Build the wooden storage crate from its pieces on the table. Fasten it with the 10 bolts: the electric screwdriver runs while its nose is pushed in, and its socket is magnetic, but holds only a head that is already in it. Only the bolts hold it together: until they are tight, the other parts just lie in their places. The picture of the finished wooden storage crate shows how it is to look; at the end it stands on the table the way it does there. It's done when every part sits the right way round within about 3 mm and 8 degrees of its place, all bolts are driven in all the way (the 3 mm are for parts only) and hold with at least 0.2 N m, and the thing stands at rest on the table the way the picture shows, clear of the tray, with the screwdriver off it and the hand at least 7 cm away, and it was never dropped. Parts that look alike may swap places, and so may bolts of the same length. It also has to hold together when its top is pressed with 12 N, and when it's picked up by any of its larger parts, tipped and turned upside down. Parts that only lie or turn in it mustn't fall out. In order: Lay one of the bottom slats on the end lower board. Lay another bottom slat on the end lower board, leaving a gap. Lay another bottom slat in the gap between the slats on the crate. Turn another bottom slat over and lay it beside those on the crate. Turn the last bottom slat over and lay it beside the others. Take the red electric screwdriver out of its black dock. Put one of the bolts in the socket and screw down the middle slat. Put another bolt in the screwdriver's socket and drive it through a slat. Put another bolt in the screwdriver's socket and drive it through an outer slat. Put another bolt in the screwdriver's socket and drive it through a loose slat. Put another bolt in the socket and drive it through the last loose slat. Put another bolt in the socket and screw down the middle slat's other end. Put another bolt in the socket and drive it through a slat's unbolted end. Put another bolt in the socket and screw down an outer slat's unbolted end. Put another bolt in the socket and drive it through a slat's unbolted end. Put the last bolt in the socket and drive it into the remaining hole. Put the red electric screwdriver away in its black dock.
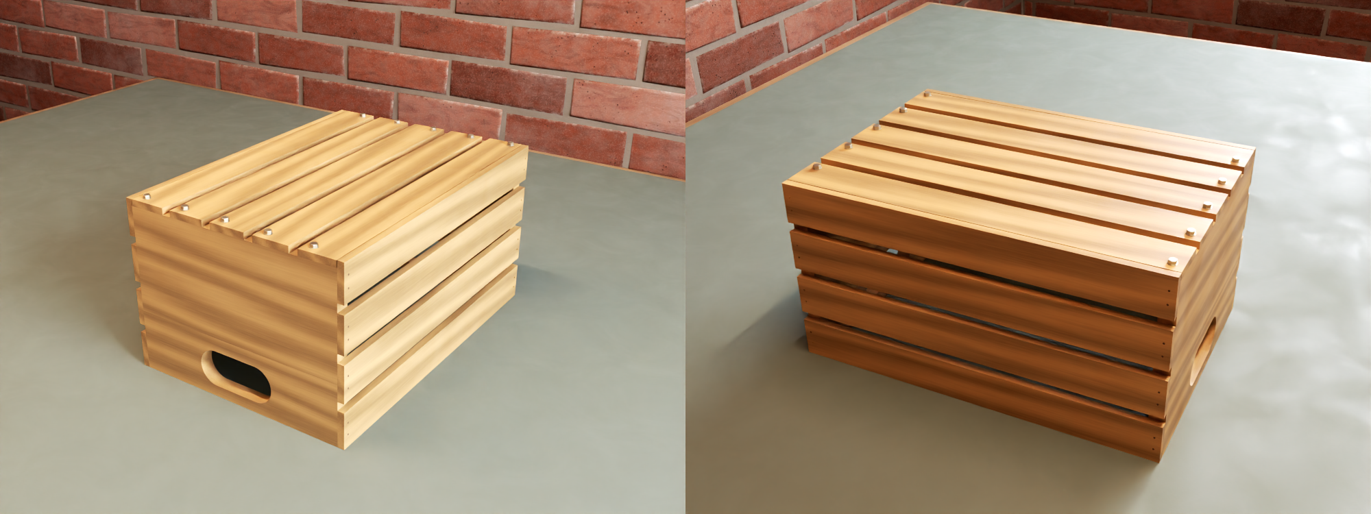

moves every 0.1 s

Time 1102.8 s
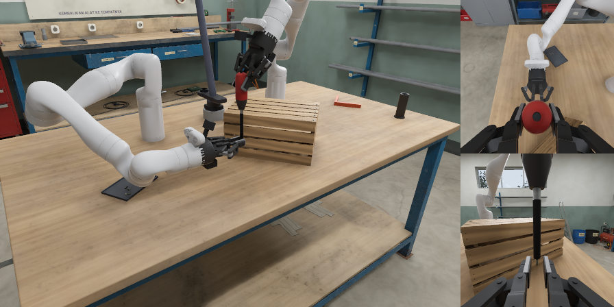C526 R504606491583499556556500417019e373569467 L505562492453582467444501583037e567479591

hold
hold
hold
hold
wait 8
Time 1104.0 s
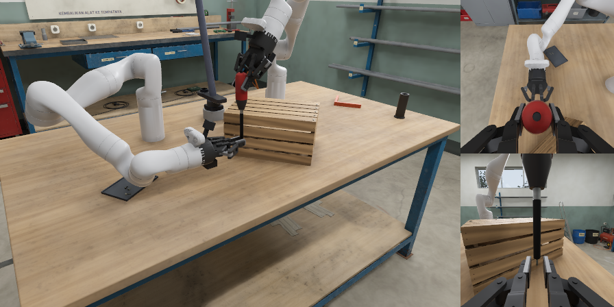C526 R504606491583499556556500417019e373569467 L505562492453582467444501583037e567479591

hold
hold
hold
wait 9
R497500498 L500497500
